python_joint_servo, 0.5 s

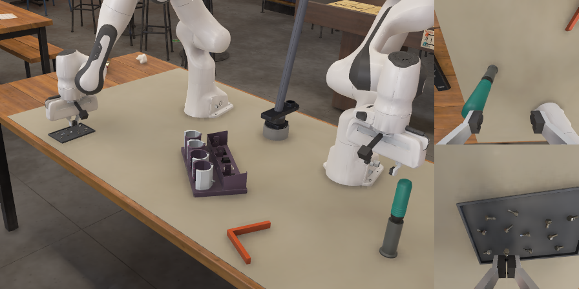R joints 0 33 -19 128 27 24 55, 552 -561 28, 0 0 -100, 100 -10 0, 2. L joints 6 -30 -44 152 -26 54 -20, 366 598 261, 0 -1 -100, -3 -100 1, 62. Camera 1479 1068 888, -65 -61 -46, -70 72 4
right.servo_j([0.008, 0.568, -0.340, 2.231, 0.469, 0.413, 0.954])
right.gripper.move(0.002)
left.servo_j([0.104, -0.530, -0.774, 2.654, -0.446, 0.940, -0.353])
left.gripper.move(0.062)

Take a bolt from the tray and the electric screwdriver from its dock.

right.servo_j([0.009, 0.568, -0.341, 2.231, 0.469, 0.413, 0.955])
right.gripper.move(0.000)
left.servo_j([0.061, -0.522, -0.872, 2.565, -0.476, 0.984, -0.466])
